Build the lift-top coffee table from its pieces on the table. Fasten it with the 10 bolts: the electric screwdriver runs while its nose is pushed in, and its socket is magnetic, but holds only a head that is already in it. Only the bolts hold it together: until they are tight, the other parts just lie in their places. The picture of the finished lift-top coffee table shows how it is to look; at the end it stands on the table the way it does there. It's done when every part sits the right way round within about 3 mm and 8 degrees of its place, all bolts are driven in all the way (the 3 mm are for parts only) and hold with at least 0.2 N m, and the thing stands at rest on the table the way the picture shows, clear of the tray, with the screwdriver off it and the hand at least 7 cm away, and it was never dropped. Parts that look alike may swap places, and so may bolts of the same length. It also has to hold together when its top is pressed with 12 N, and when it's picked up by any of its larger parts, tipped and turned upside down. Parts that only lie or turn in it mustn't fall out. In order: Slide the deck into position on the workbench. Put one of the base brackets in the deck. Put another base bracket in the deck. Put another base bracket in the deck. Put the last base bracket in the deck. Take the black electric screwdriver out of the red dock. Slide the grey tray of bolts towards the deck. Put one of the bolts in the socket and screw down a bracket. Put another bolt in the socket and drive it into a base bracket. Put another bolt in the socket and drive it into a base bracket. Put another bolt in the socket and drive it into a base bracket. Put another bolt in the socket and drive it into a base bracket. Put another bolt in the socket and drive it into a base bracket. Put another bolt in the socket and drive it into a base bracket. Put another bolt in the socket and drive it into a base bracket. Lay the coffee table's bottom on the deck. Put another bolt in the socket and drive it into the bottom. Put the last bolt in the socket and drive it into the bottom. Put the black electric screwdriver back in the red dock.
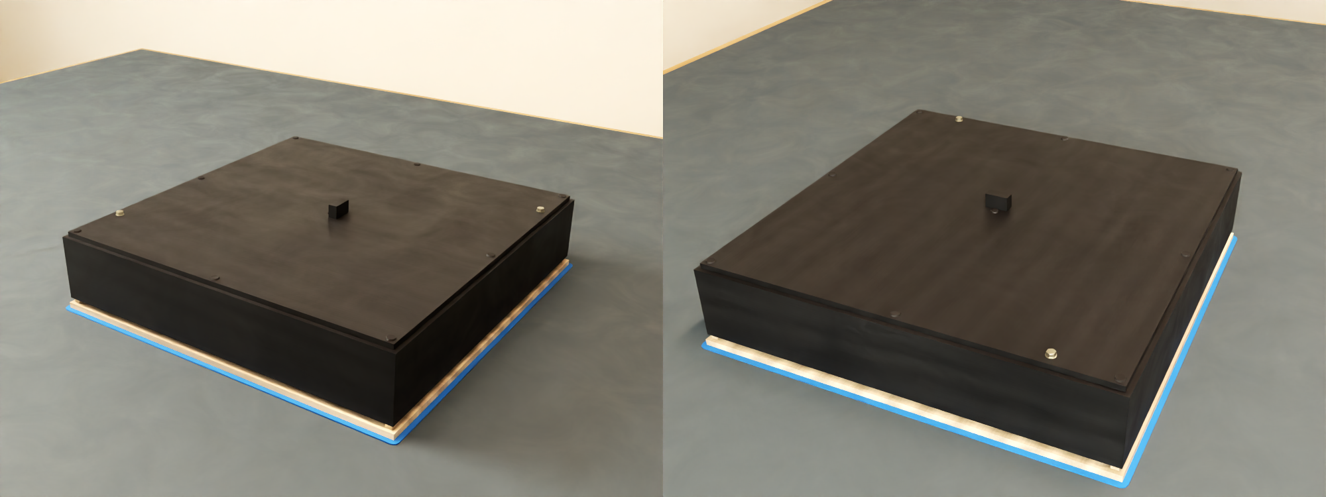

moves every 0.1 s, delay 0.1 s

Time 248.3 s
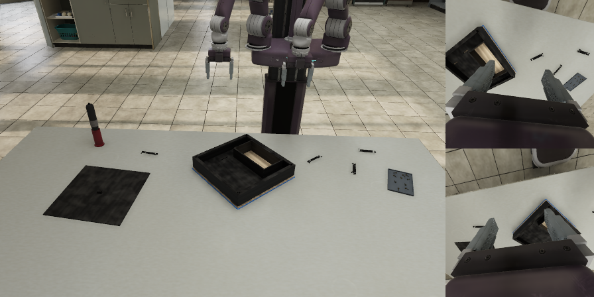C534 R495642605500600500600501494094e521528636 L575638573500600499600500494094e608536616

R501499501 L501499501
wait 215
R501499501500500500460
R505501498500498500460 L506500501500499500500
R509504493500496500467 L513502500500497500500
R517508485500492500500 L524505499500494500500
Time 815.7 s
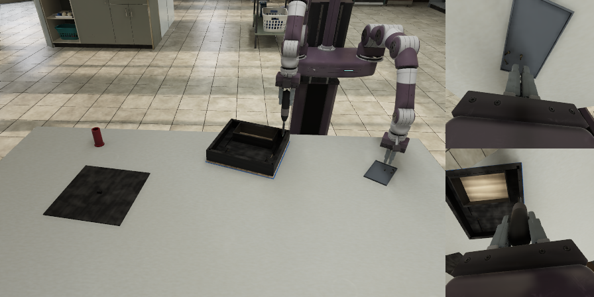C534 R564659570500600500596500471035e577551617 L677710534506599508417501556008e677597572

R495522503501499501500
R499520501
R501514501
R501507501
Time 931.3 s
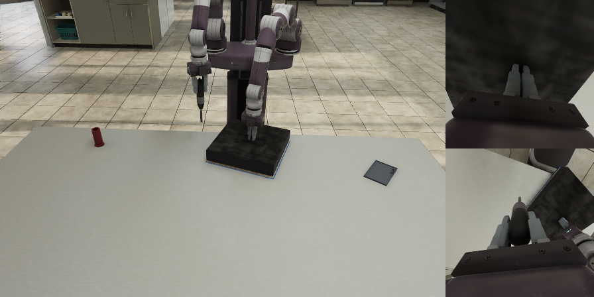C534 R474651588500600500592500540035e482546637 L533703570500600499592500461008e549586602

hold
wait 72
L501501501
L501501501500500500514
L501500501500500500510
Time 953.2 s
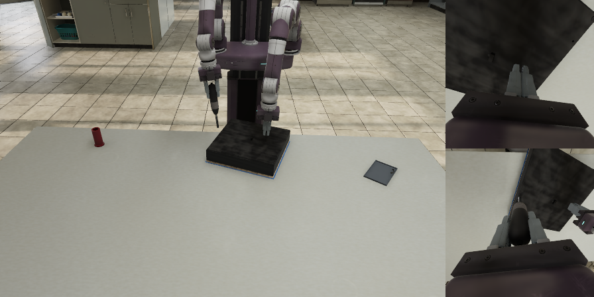C534 R493656581517598493599483503035e486549633 L553694565500600500600500496005e563577600

R550506490503526483500 L549503491500475499500
R551503491505526483500 L549503491500475499500
R551502493506525483500 L550503491499475499500
R546500495507522484500 L551503491499474499500
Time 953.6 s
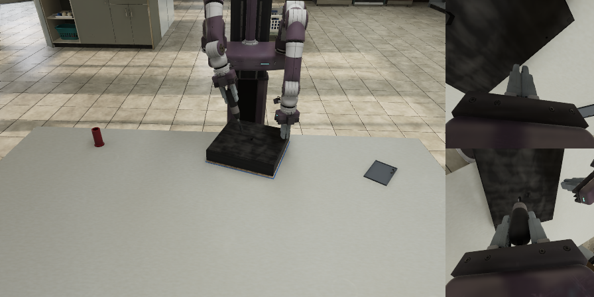C534 R514659577536593489586463466034e491553629 L573696561500600500595500532005e577579597

R538500498508518486500 L552503491499474499500
R527498499506513490500 L551503491500474499500
R516498500504508494500 L549504491500475499500
R507498501502504496500 L548504492500476499500
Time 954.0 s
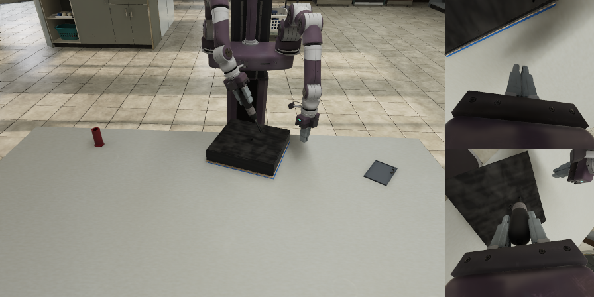C534 R526659576546588489573456448035e493555627 L592697557500600500579500561005e587581596

R501498501 L548503491499477499500
L545503491499478499500
L540502492499481499500
L528501496500487499500
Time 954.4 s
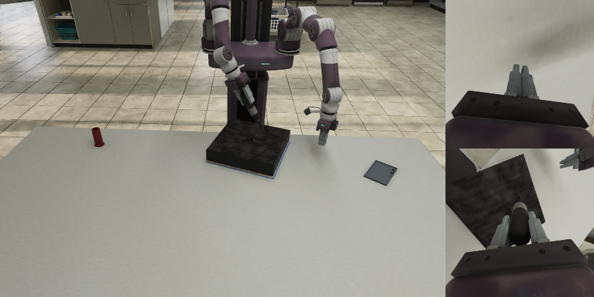C534 R527659576548587489570455445035e494556626 L611699554500600500556500583005e599586595

L516500498500493499500
L506500499499497500500
hold
L500498501
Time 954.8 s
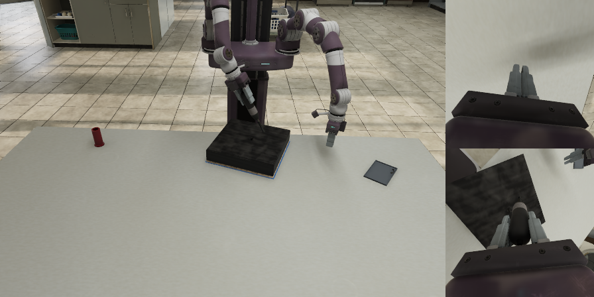C534 R527659576548587489571455445035e494556626 L617700552500600500547501588005e604589595

L500498501500500499500
hold
hold
hold
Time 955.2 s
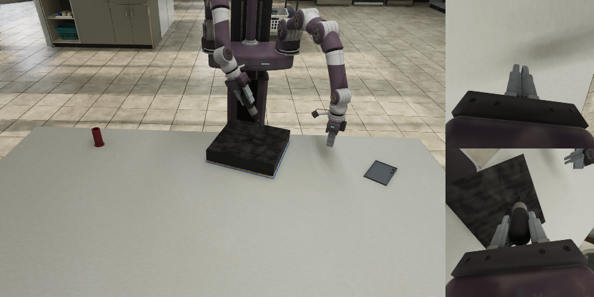C534 R527659576548587489571455445035e494556626 L617700552501600500547500588005e604589596

hold
B501502500
B503510500
B507522499
B512535498
B516546498
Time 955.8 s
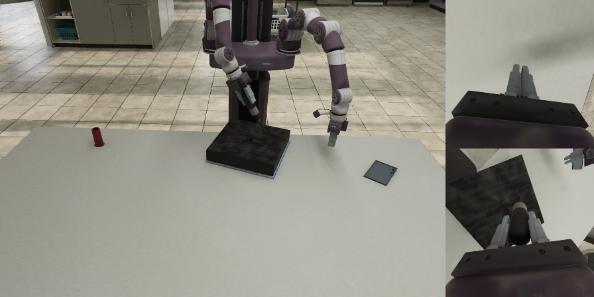C534 R531659574548587489570454445035e501556623 L622699550501600499547500588005e612589592

B518554498
B520560498
B521562497
B521561497
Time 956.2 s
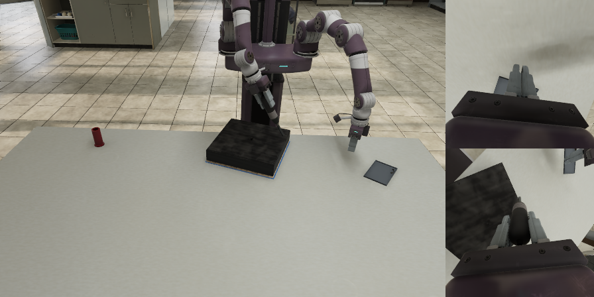C534 R551659566548587489570455445035e518556617 L641700542501600500548500588005e629589585

B519557498
B516550499
B513540499
B510528499
